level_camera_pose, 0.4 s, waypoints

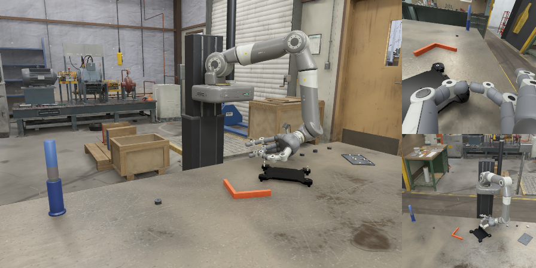R 274 374 1198, -84 36 -41, -46 -7 88, 2, tips 0 -14 158, 30 106 171, 0 11 160, -30 105 171. Base. Camera 426, 0 22 98, 100 0 0
R568594550416536459454493588002t500500500i500500500m500500500r500500500 B500500500

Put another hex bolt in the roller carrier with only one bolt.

R569595550416537459454493588000t500502499m500496498
